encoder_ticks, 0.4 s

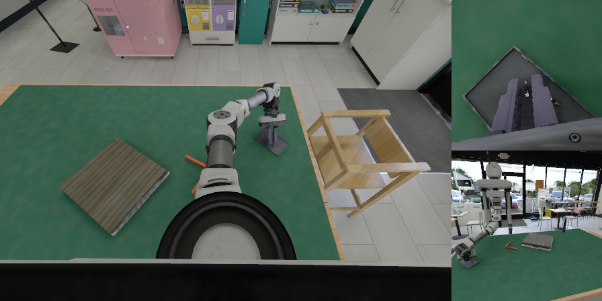R joints -8 71 92 48 71 104 129, 718 -216 32, -66 -11 -74, -16 99 0, 13. Torso joints 685. Base. Camera 239 1 702, 53 0 -85, 1 -100 0
1956,2860,3090,2592,2853,3231,3515,13,685,0,0,2048

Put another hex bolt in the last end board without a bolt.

1967,2860,3091,2576,2854,3232,3526,13,685,0,0,2048
